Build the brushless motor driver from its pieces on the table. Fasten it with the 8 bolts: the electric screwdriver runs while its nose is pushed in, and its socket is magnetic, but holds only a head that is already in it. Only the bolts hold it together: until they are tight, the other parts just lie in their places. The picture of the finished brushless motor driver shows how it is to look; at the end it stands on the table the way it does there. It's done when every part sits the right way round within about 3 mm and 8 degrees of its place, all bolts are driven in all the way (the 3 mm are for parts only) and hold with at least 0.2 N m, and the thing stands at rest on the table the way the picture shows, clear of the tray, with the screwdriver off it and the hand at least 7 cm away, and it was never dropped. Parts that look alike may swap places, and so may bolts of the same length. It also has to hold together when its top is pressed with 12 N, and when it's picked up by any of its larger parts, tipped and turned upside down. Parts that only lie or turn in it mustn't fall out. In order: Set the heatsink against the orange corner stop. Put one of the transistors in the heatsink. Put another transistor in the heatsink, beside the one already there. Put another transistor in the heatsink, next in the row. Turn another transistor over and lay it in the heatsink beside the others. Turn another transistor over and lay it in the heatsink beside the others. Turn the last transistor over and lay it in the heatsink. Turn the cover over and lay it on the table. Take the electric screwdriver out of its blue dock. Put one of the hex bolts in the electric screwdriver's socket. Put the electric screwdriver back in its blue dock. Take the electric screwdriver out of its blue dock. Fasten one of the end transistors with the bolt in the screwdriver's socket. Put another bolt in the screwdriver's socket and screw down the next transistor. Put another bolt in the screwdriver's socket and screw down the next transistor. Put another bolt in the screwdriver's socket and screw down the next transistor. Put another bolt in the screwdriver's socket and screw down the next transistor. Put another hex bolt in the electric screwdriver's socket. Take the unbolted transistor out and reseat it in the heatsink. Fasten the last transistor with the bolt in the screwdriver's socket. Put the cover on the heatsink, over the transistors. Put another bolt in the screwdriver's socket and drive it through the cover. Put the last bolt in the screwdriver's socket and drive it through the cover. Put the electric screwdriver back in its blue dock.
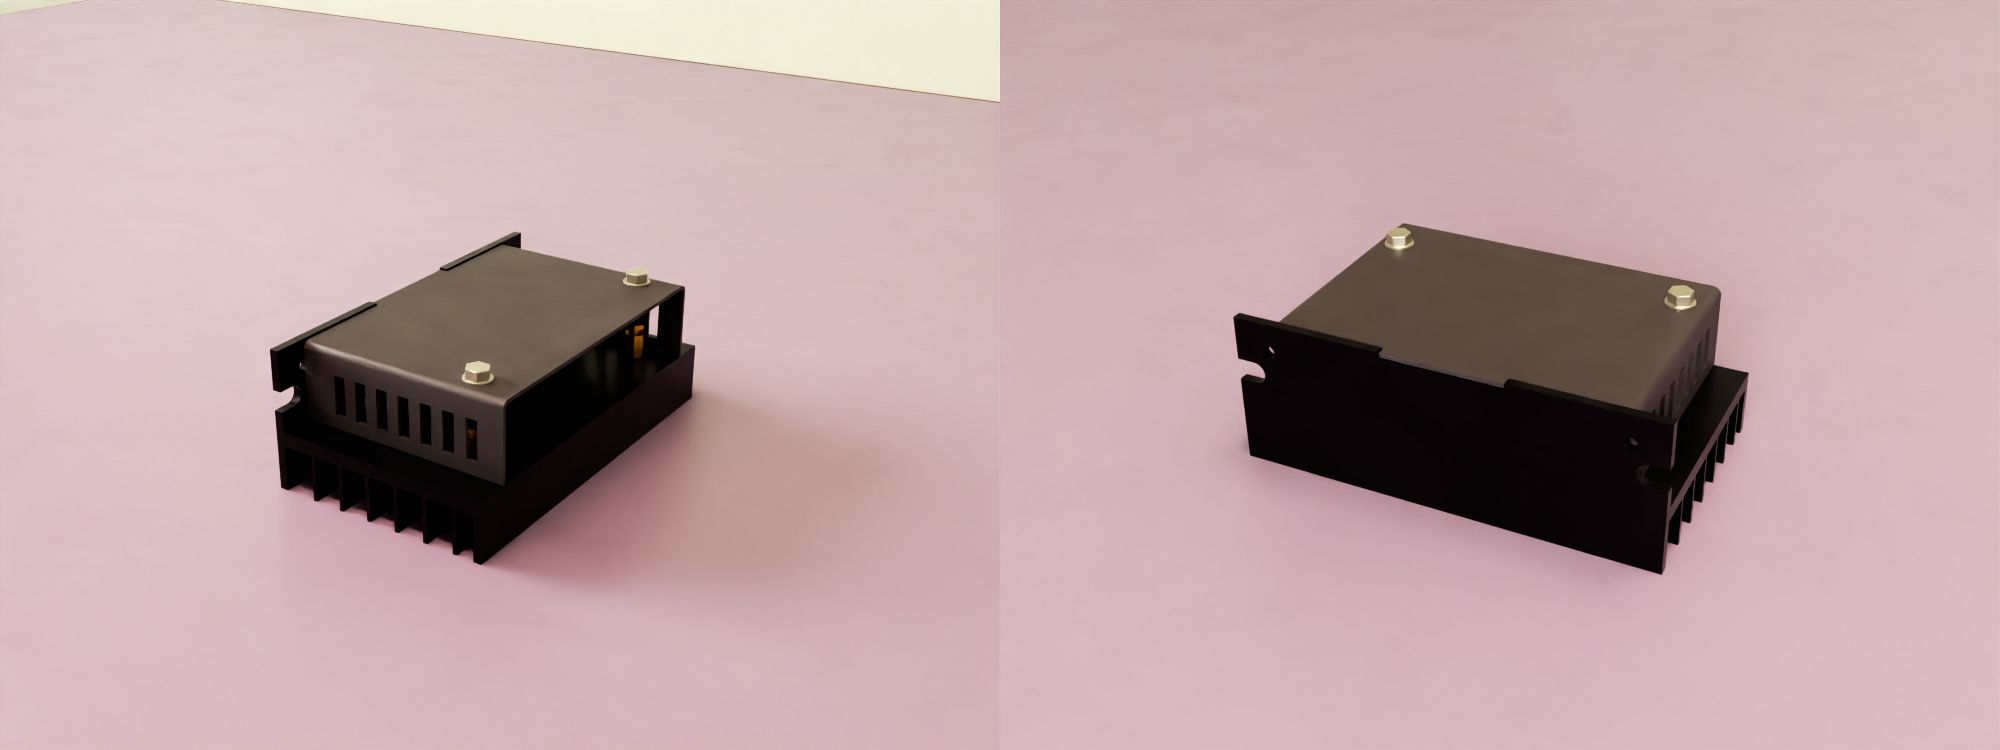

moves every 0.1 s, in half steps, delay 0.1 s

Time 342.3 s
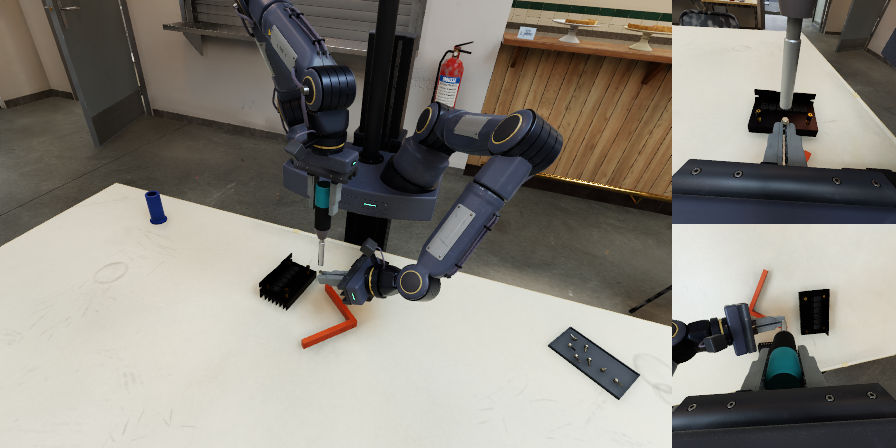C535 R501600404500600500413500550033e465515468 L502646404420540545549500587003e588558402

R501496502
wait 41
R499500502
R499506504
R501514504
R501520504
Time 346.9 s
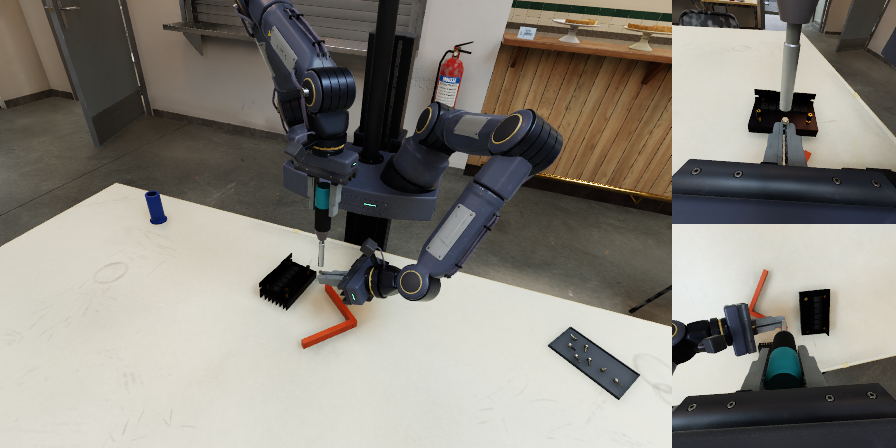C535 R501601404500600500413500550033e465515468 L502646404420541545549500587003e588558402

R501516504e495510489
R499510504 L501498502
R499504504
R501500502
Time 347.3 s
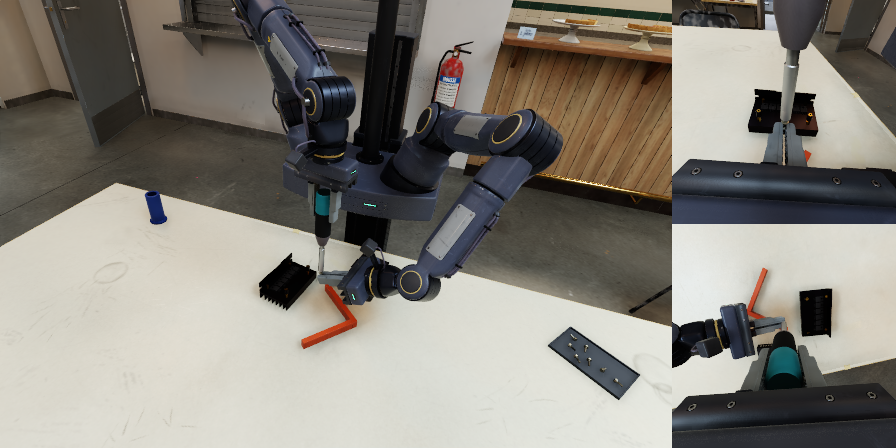C535 R502604404500600500413500550033e464516466 L502646404420541545549500587003e588558402

hold
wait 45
R499498504
R499500504
hold
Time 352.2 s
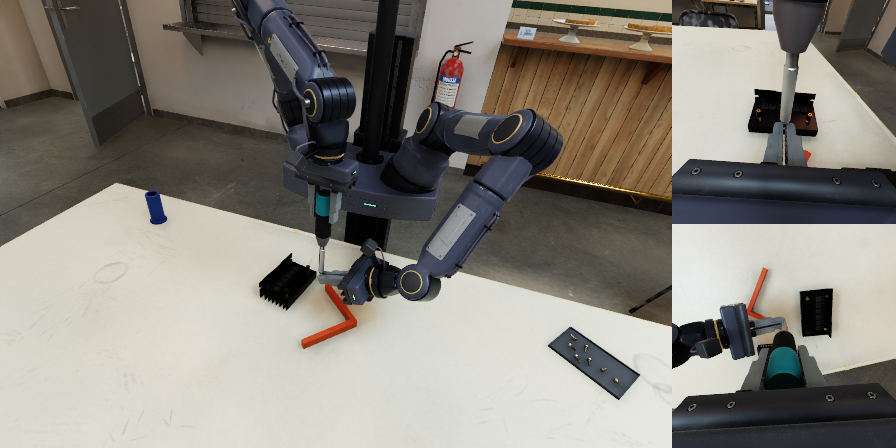C535 R502605404500600500413500550033e464516466 L502646404420541545549500587003e588558402

hold
hold
R499498502
R499500502
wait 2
L499496502
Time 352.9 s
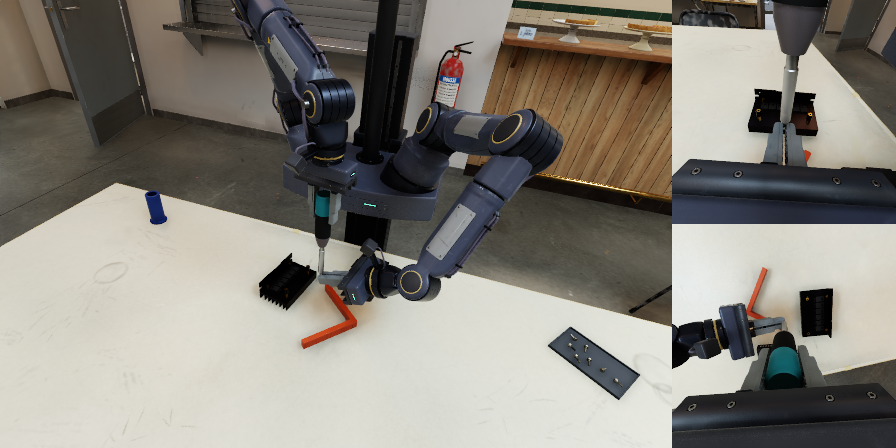C535 R502605404500600500413500550033e464516466 L502646404420541545549500587003e588558402

hold
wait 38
R501500502500496500500
R501500502500488500500
R501500502500480500500
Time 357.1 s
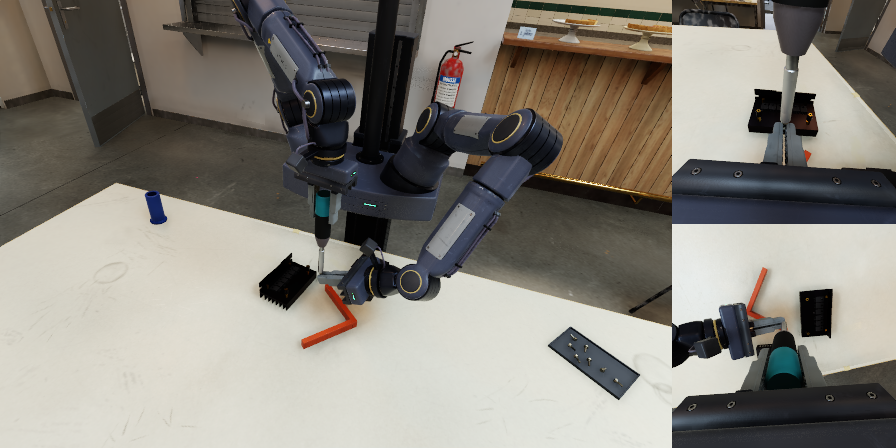C535 R502605404500600500412500548033e464516466 L502646404420541545549500587003e588558402

R499500502499476498500
R499500502499476498500
R499500502499478498500
R501500502500478500500
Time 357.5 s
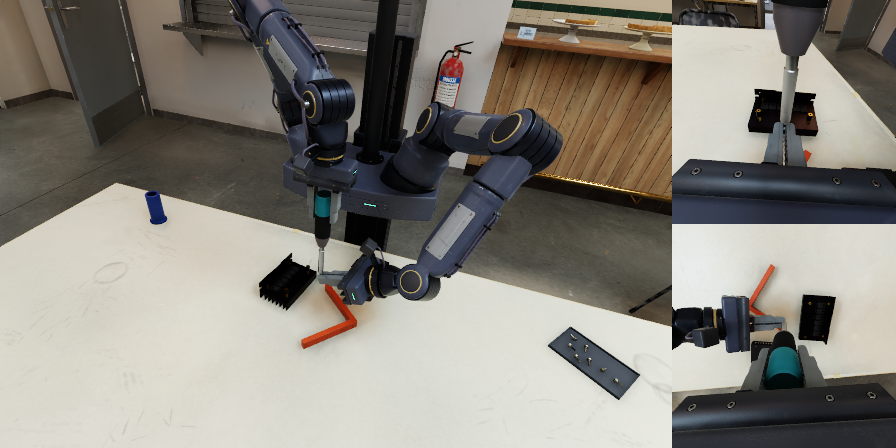C535 R502605404500600500406500533033e463517466 L502646404420541545549500587002e588558402

R501500502500478500500
R501498502498476501500
R501498502499476498500
R501498502499476498500
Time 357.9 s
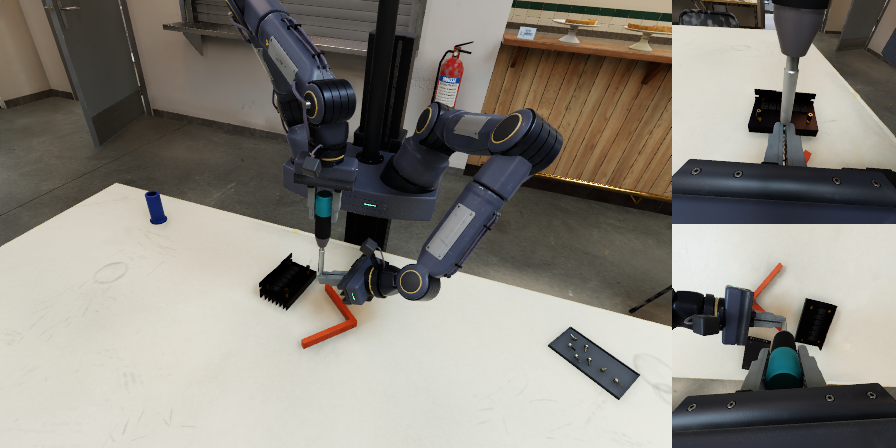C535 R502605404500600500402500519033e462518465 L502646404420541545549500587002e587558402

R501498502500478500500
R501498504500478500500
R501498502499478498500
R499500502499482498500
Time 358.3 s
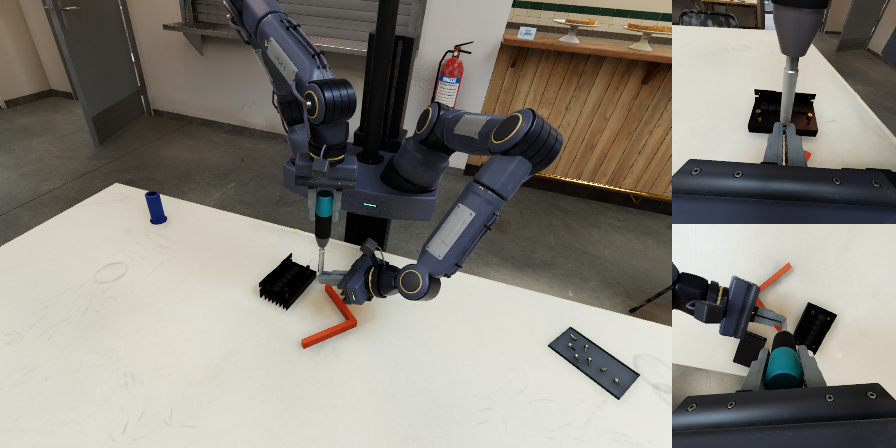C535 R502605404500600500400500500033e461518465 L502646404420541545549500587003e588558402

R499498502499490498500
hold
R501498502
hold
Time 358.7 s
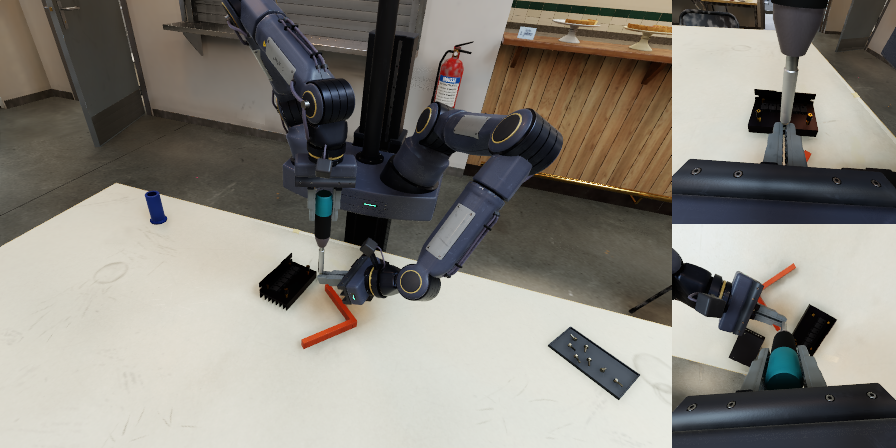C535 R501605404500600500400500494033e460519465 L502646404420541545549500587003e588558402

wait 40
R501500504500502500500
R501500504500504500500
hold
R499500502499502498500
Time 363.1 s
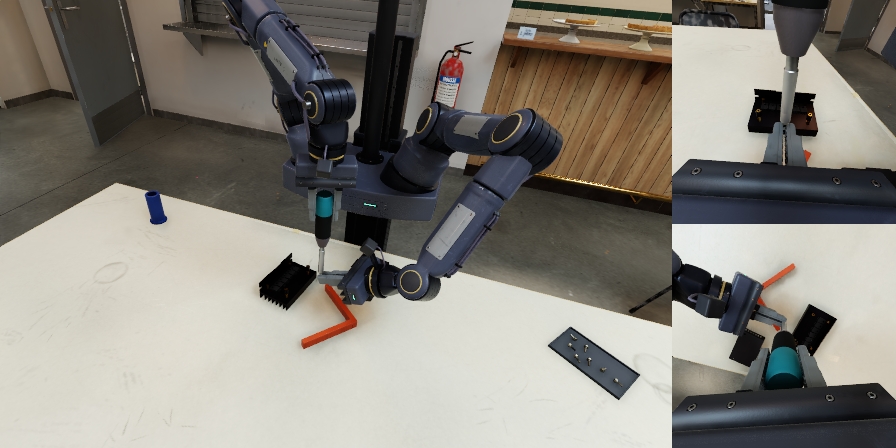C535 R502605404500600500400500495033e461519465 L502646404420541545549500587003e588558402

R499502502499502498500
R501502502500504500500
R501504504
hold
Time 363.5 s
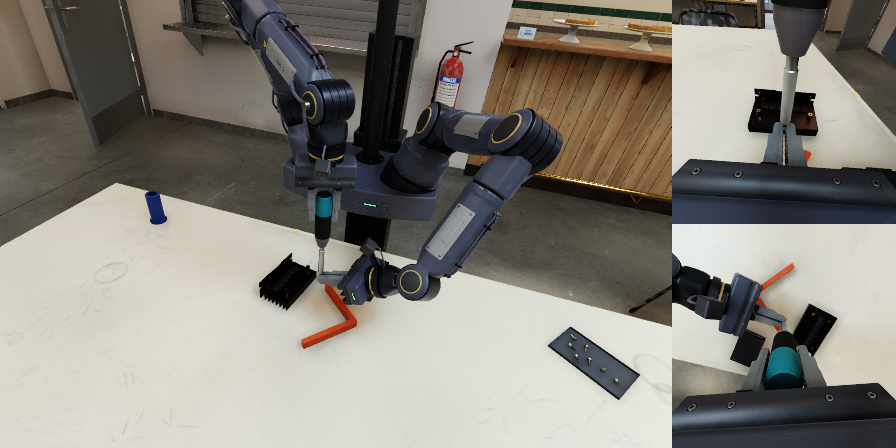C535 R502605404500600500400500497033e461518465 L502646404421541545549500587003e587558402

hold
R499502502
hold
hold
hold
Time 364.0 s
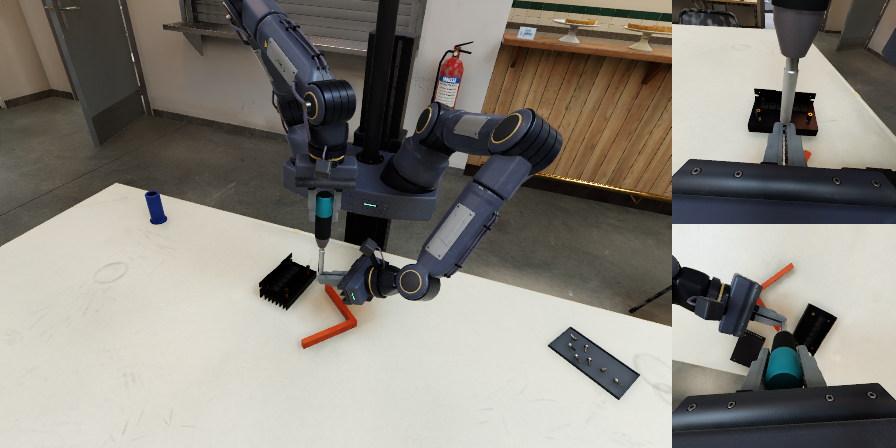C535 R502606404500600500400500498033e461518465 L502646404421541545549500587003e587558402

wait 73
R501498502
hold
R501498502499506498500
R499500502499510498500
R499500502499512498500
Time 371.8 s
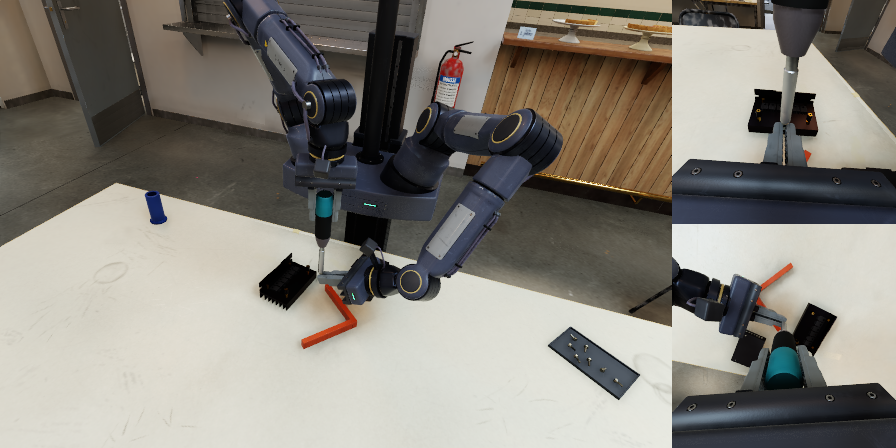C535 R502605404500600500400500499033e461518465 L502646404420541545549500587003e587558402

R501500504500512500500
R501500502500512500500
R501500504500512500500
R499500502499512498500
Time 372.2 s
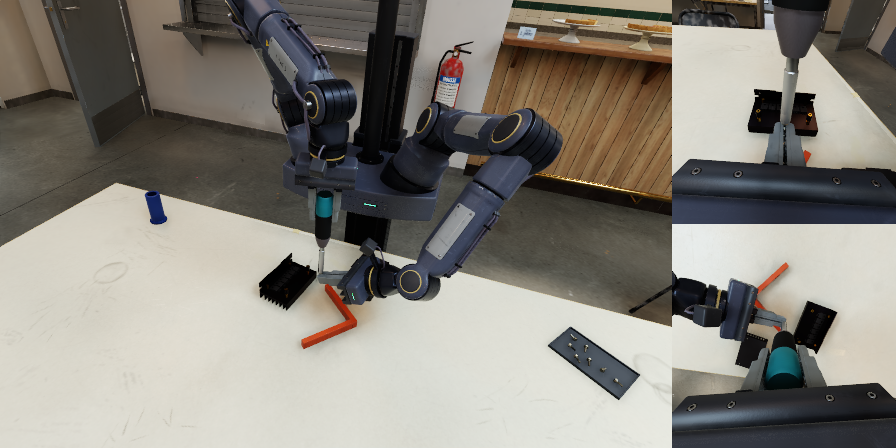C535 R502605404500600500400500509033e462518465 L502646404421541545549500587002e587558402

R499498502499512498500
R499498502500512500500
R501498502500512500500
R501498502500512500500
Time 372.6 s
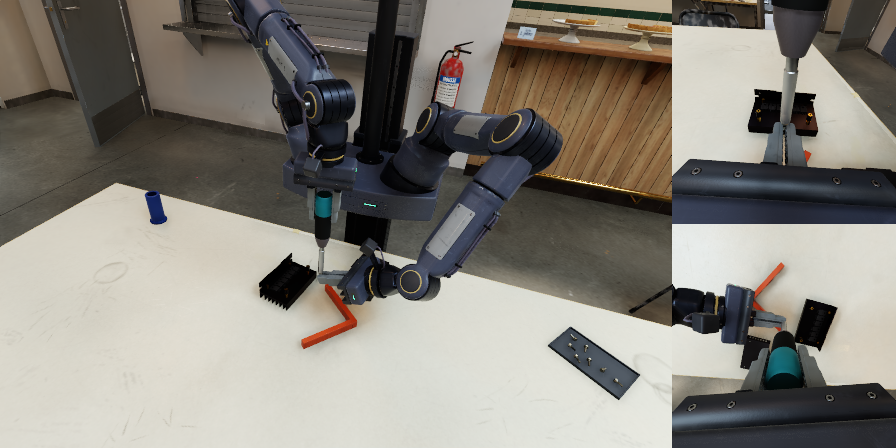C535 R502605404500600500402500518033e462518465 L502646404420541545549500587003e588558402

R501498502500512500500
R501498504499512498500
R501498504499512498500
R501498502500512500500
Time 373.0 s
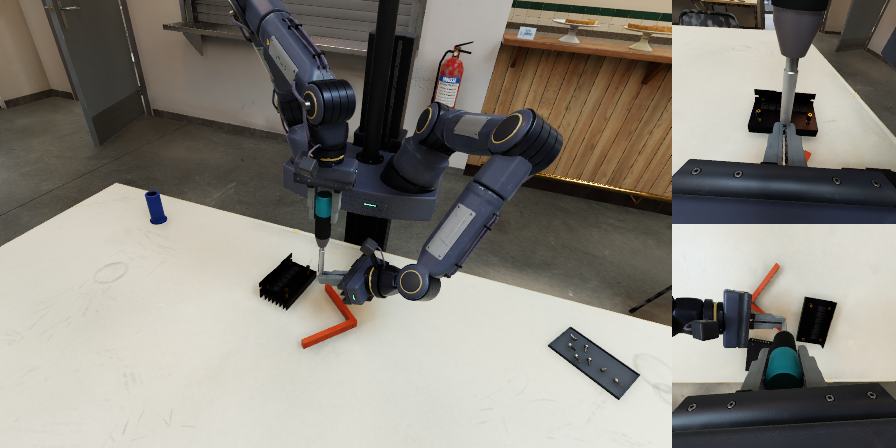C535 R502605404500600500403500526033e463517465 L502646404420541545549500587003e588558402

R501498502500510500500
hold
hold
hold
hold
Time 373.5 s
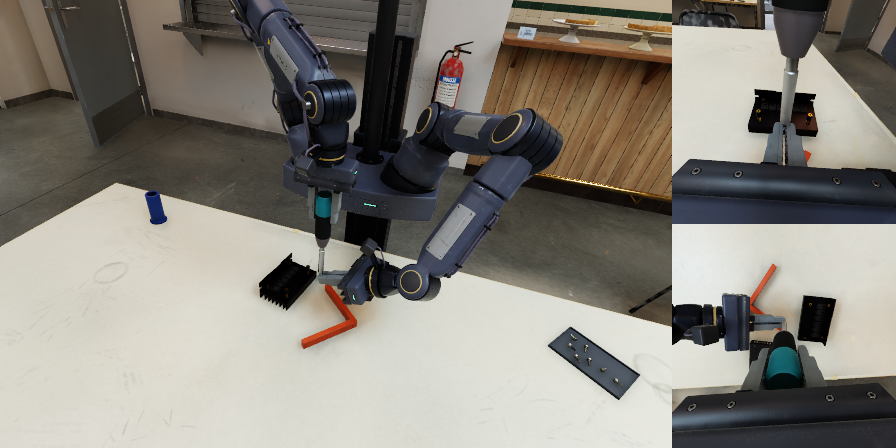C535 R502605404500600500405500531033e464517466 L502646404420541545549500587003e588558402

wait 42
R499496504
R499492504
R501486502
R501480502
R499482502
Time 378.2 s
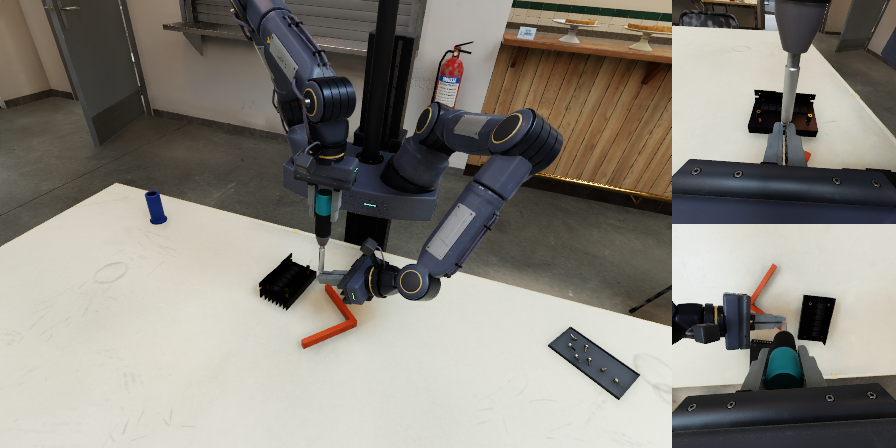C535 R502604404500600500405500531033e463517466 L502645404420540545549500587003e588558402

R497484503
R491488507496500495500
R484488511492502488500 L501500502
R471492516488502480500
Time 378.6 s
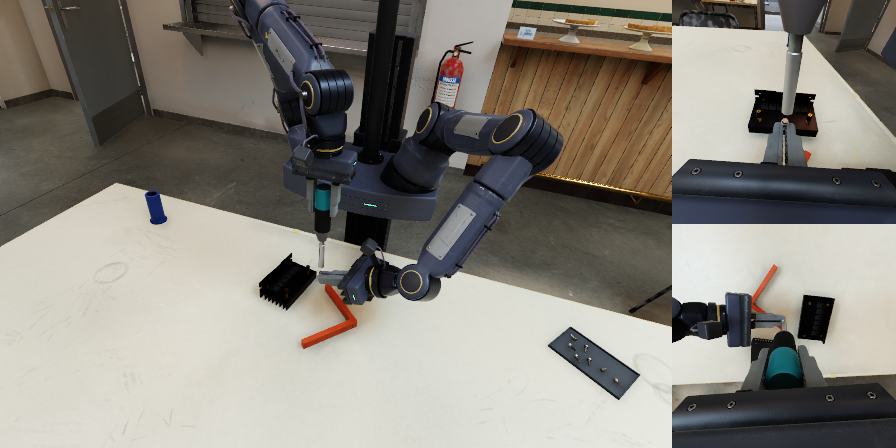C535 R501602404502600499405503531033e462516468 L502645404420540545549500587003e588558402

R464494520487500475500
R459496524484500471500e431494559
R460498526483500468500
R460502528483500468500
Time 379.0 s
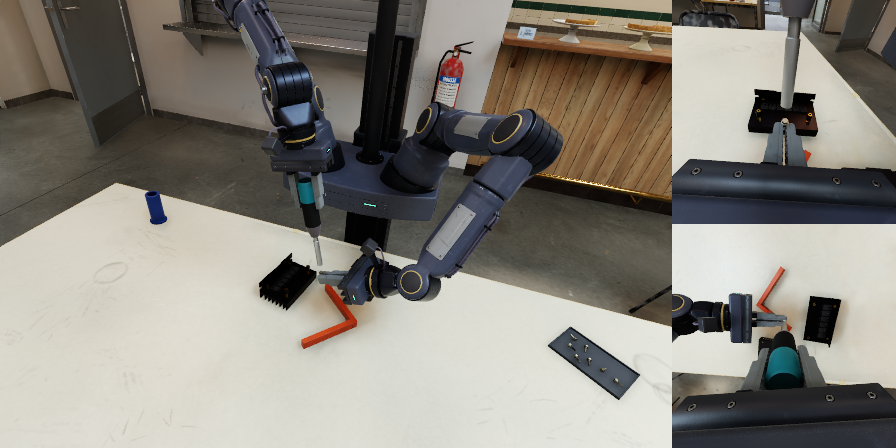C535 R493601408521597488408524530033e451513478 L502646404420540545549500587003e588558402

R460504528483500468500
R458506527483500468500
R459508524481500468500
R462512521481500468500
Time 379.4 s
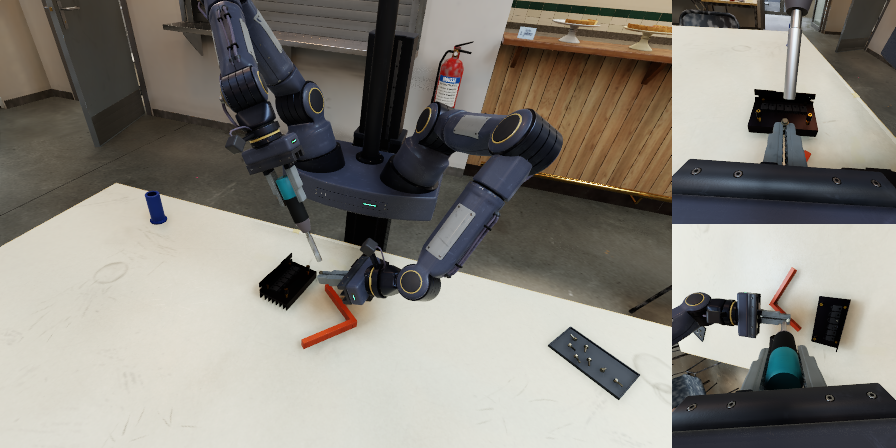C535 R485602413543587476416549526033e439514492 L502646404420541545549500587003e588558402

R463518523483500468500
R466520520483498468500
R469522517483498468500
R471524516483500469500
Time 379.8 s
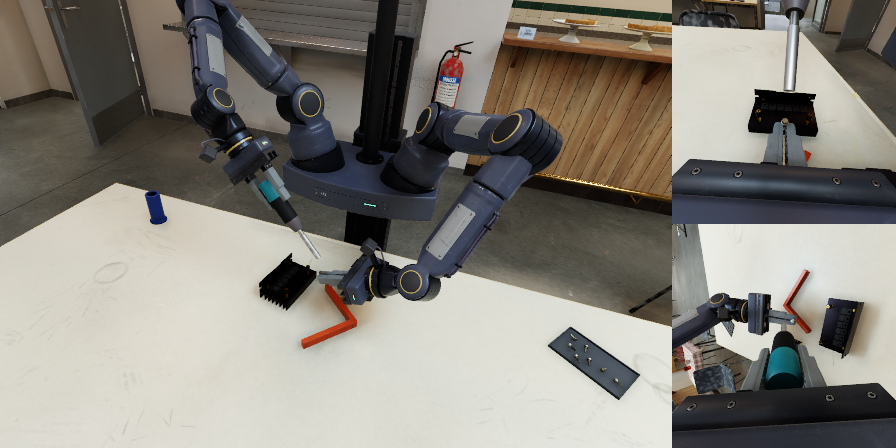C535 R478607417562570466431570517033e426521500 L502646404420541545549500587003e588558402

R476524519483500469500
R482518518485500475500
R487514512489500482500
R493506506493500490500
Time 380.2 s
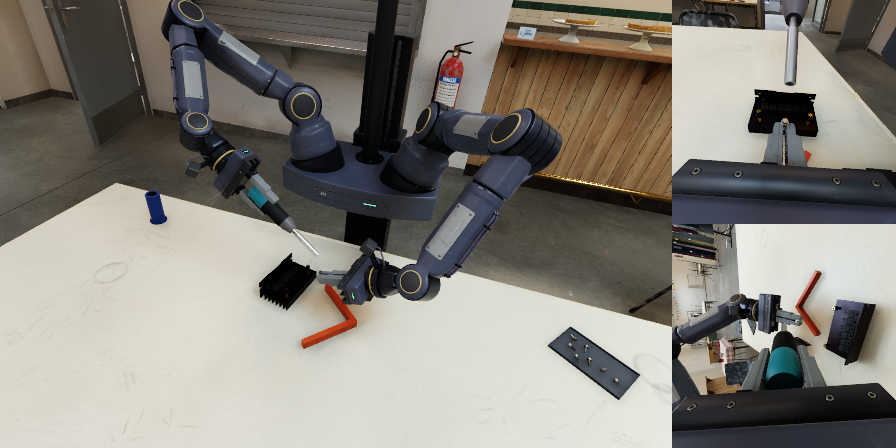C535 R473611420574553458446583509033e412536507 L502646404420541545549500587003e588558402

hold
R501498502
hold
hold
hold
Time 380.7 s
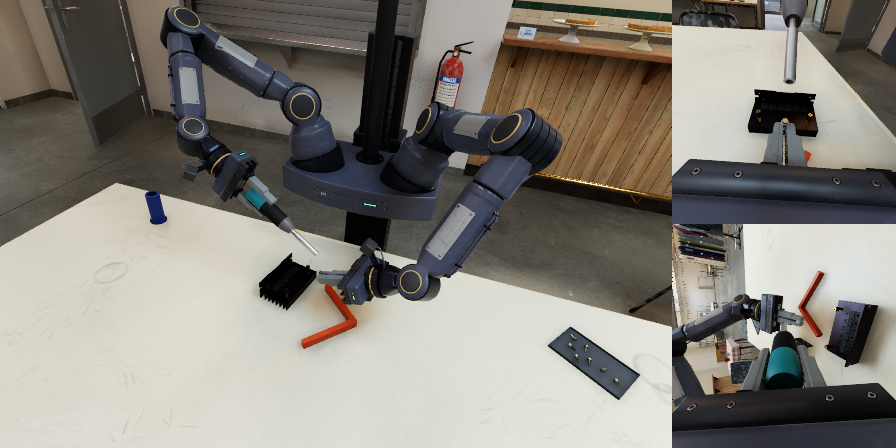C535 R472612421576550458448585507033e409540509 L502646404420541545549500587003e588558402

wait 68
R504492501503500503500
R510486497507502509500
R519478493511502518500
R524474491515502525500
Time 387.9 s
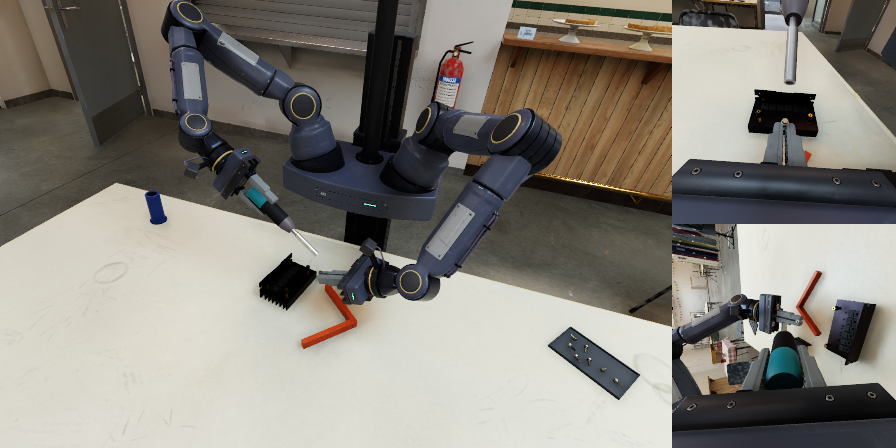C535 R473611420573555459444582511033e411537508 L502646404420541545549500587003e588558402

R530470487518502528500
R531470485519504530500
R535470484519504530500
R535470484519504530500
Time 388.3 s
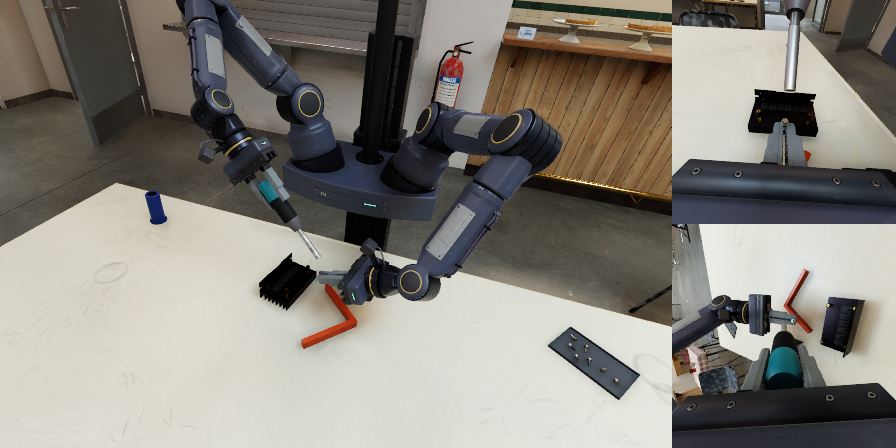C535 R479606417558574466429567522033e426521501 L502646404420541545549500587003e588558402

R536474481519504530500
R538478479519504530500
R542482478519504532500
R542486478519504532500
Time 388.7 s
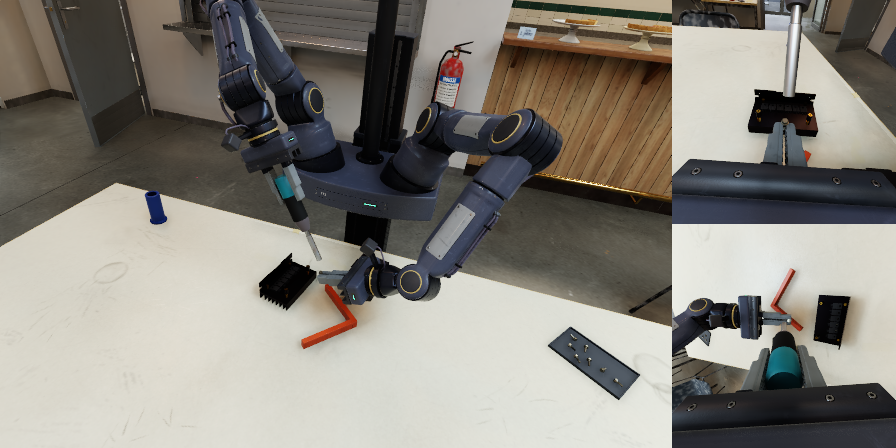C535 R486601413539589477417545533033e440513493 L502646404420541545549500587003e588558402

R542488478519504532500
R542490478519504532500
R540490478517504531500
R538494479516504527500
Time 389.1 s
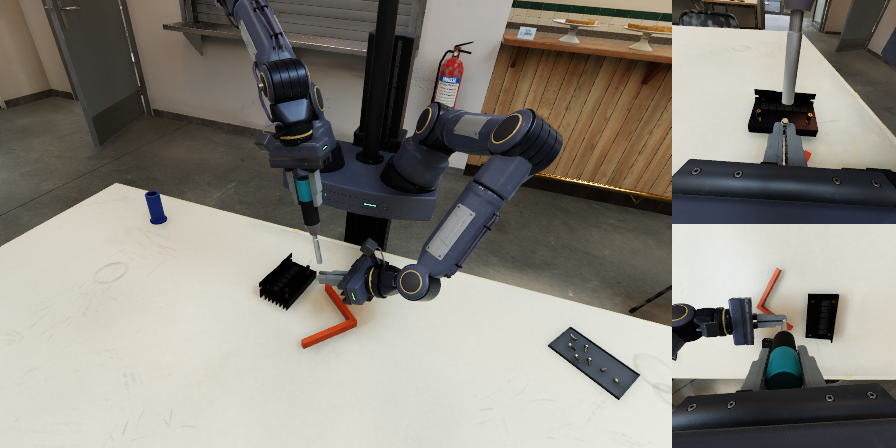C535 R495599408517598490410519540033e452512480 L502646404420541545549500587003e588558402

R531498485513504523500
R522500490509502516500
R513498494505500509500
R506496498503500503500
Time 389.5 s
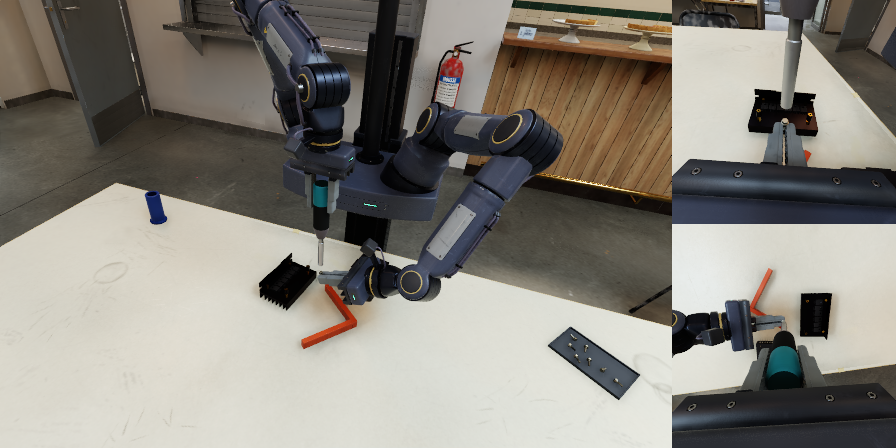C535 R501599404501600499409501542033e463514470 L502646404420541545549500587003e588558402

R502496501
hold
R501498502500500500500
hold
hold
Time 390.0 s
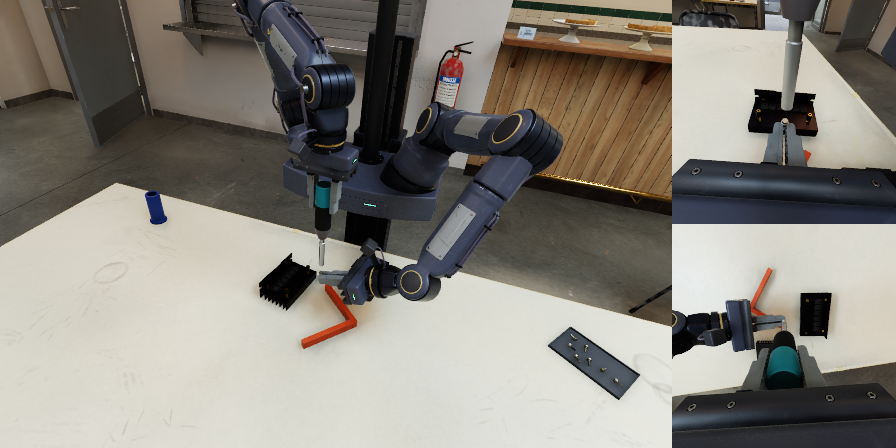C535 R501599404500600500409501542033e464515468 L502646404420541545549500587003e588558402

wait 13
R499498502
R499502502
R499510502
R499516504
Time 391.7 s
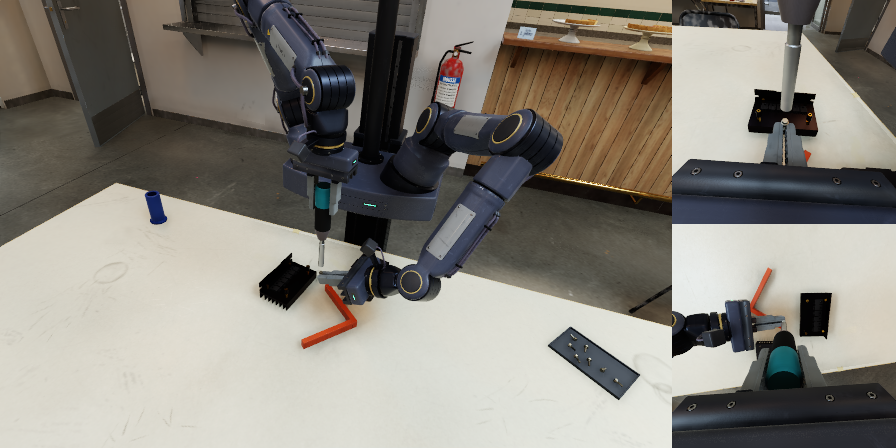C535 R501600404500600500409500542033e464515468 L502646404420541545549500587003e588558402

R501516504
R501512502
R501508502
hold
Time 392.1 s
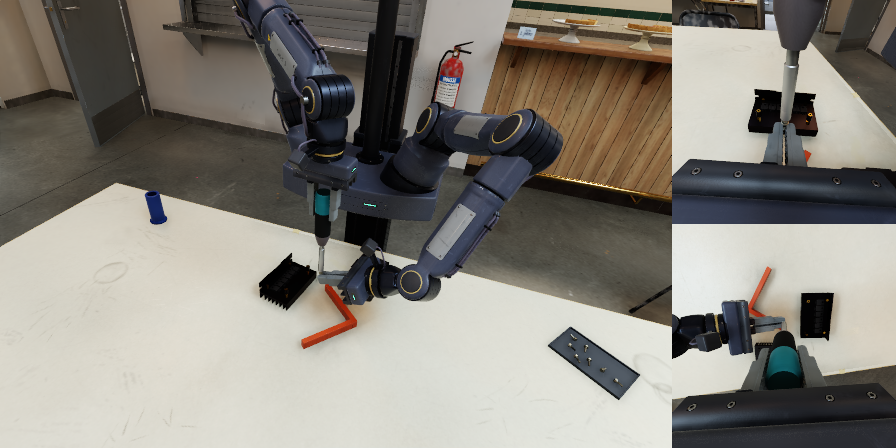C535 R501604404500600500409500543033e464516467 L502646404420541545549500587003e588558402

hold
R499498502
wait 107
R501496502
hold
R501498504
hold
R501498502
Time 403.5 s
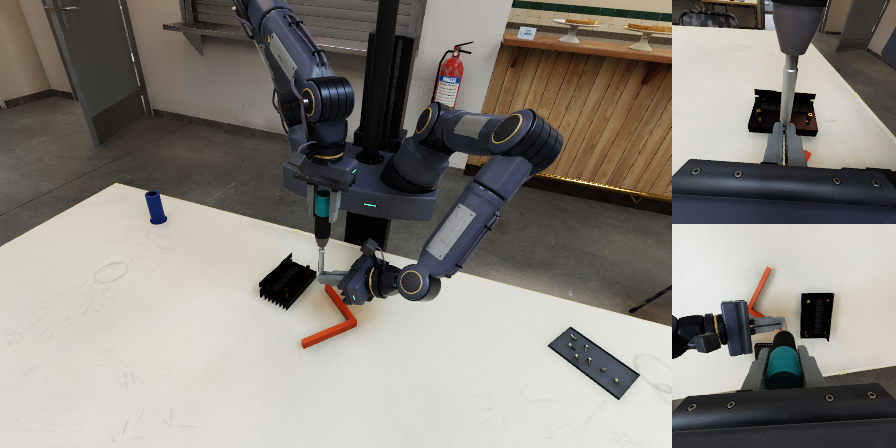C535 R501605404500600500409500543033e464516467 L502646404420541545549500587003e588558402

hold
R501498502
R499500502
hold
hold
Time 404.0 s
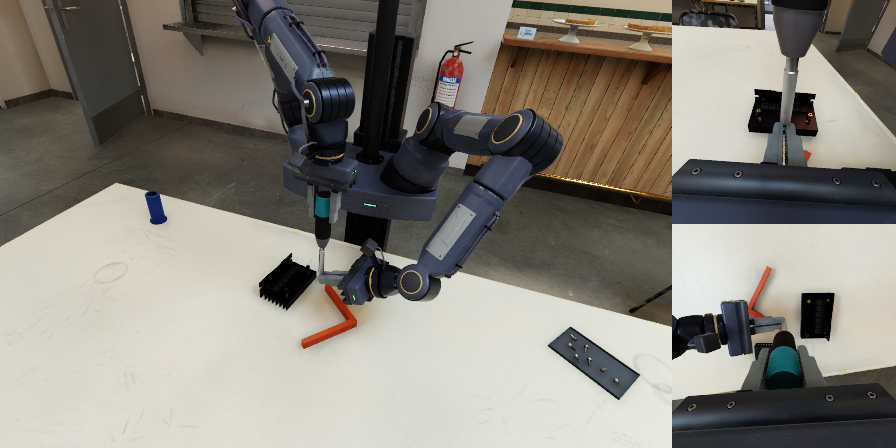C535 R502605404500600500409500542033e464516466 L502646404420541545549500587003e588558402

hold
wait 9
R501496504
hold
hold
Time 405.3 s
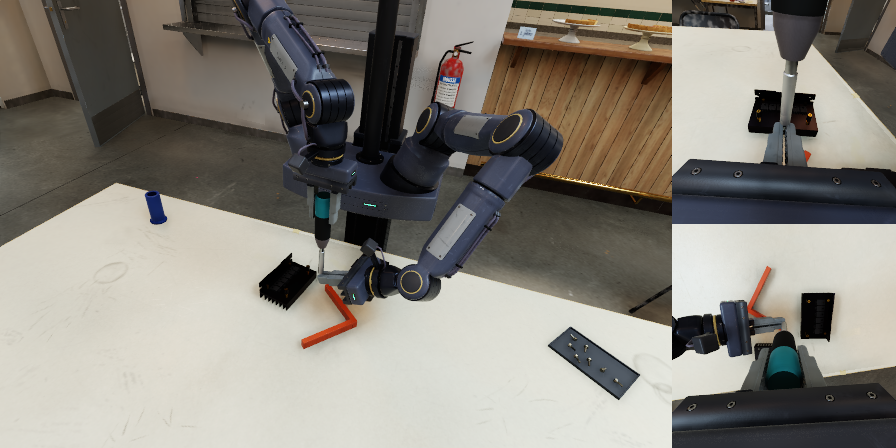C535 R501605404500600500409500543033e464516466 L502645404420540545549500587003e588558402

R499498502
hold
L499498502
hold
hold
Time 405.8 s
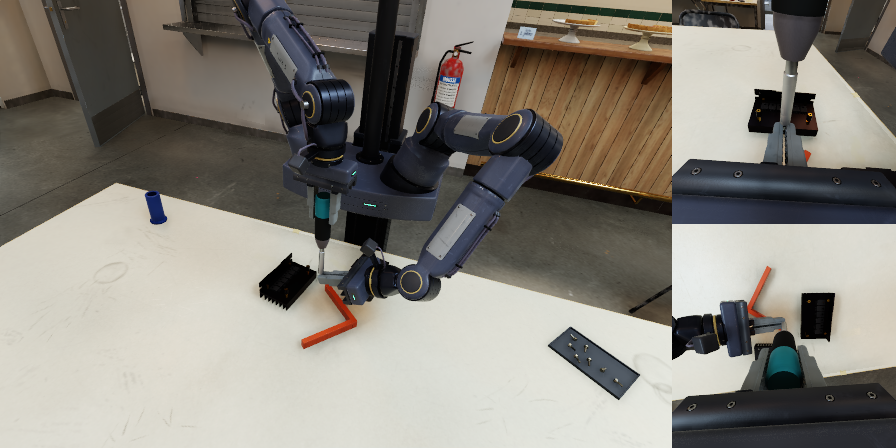C535 R501605404500600500409500543033e464516466 L502646404420541545549500587003e588558402

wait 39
L499498502500500500515
L499498502500500500508
hold
hold
hold
L501500502
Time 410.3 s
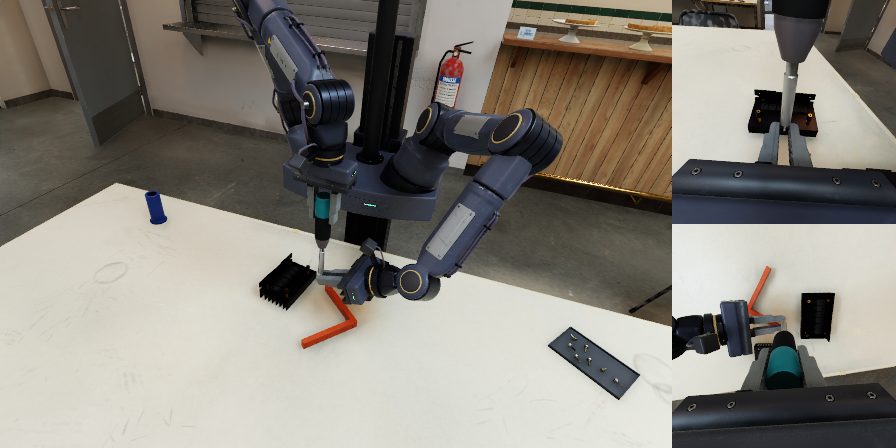C535 R501606404500600500409500543033e464516466 L502645404420541545549500587011e587558402

hold
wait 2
R499490502
R493486504
R475482507500502500500
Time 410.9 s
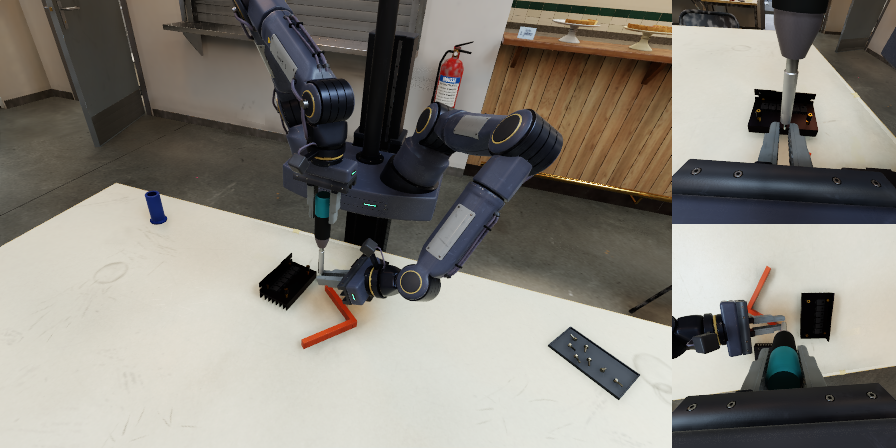C535 R501605404500600500409500543033e464516466 L502646404420541545549500587011e588558402

R453484511500504500500 L499498502499500498500
R430492516500506500500 L489498505497500497500
R414500518501508502500e456496527 L476496511496500493500
R407508518501508502500 L457494518492500486500
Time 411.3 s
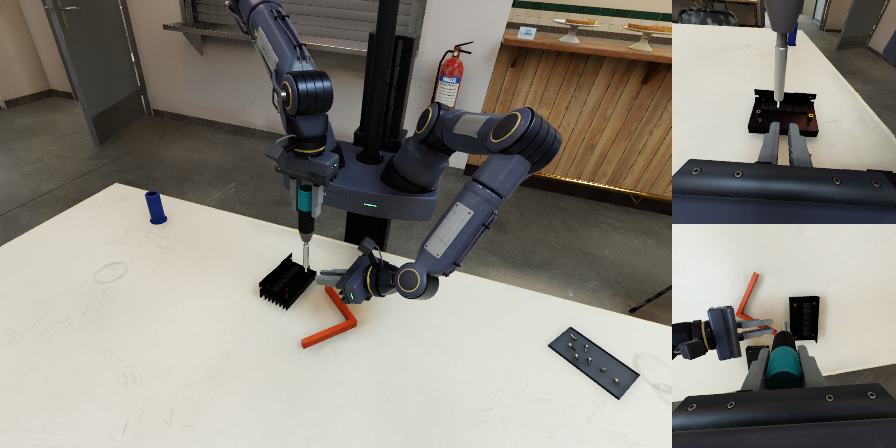C535 R493603405500600500410500545033e460514471 L501646404421542545549500587011e587558402

R413514514500508500500 L443494525488500480500
R435528512500506500500 L440504523488500480500
R458542508 L450516520491500484500
R483552505 L465534516495498489500
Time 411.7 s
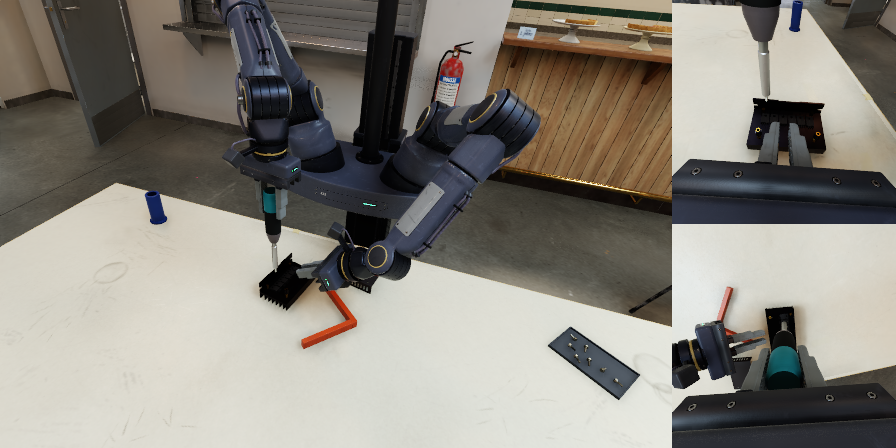C535 R475608408500600500413500550033e452514475 L489646409427555541549500587011e576551404

R494550502 L477548515
R502536501 L486550510498500501500
R502518499 L493540506
R502504501 L497526505
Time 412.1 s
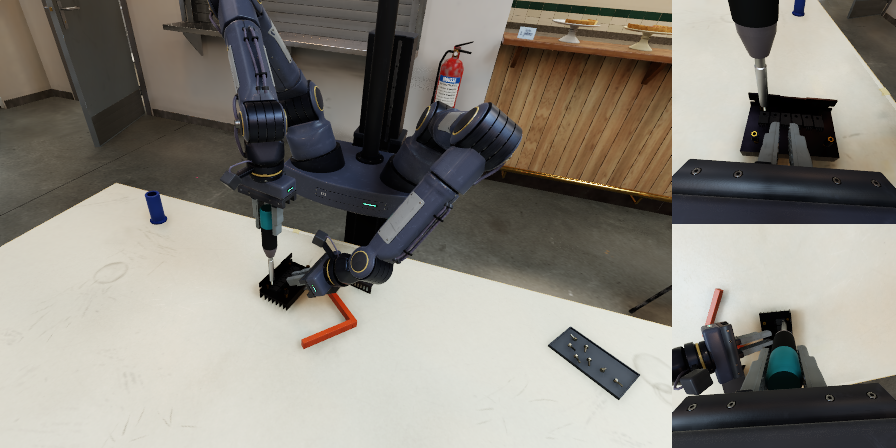C535 R473618408500600500413500550033e451517472 L484655411429558540549500587011e570557402

R501500502 L499518504
L501510502
L501504502
hold
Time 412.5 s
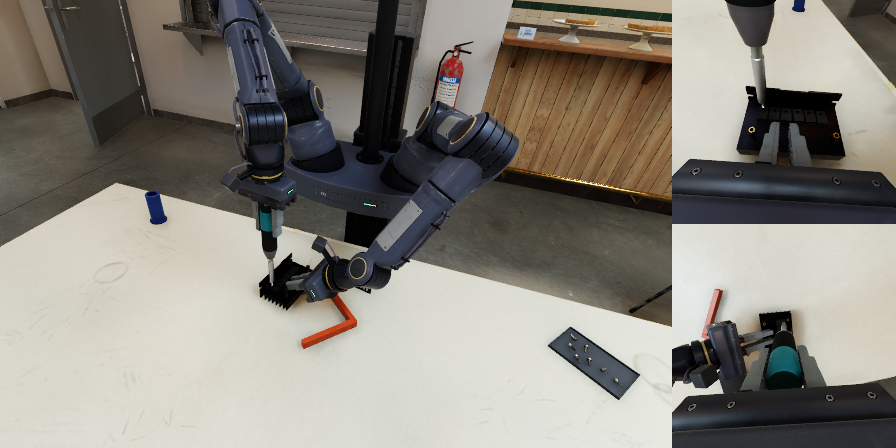C535 R473618408500600500413500550033e451517471 L484658411429558540549501587011e569561401

hold
hold
hold
hold
hold
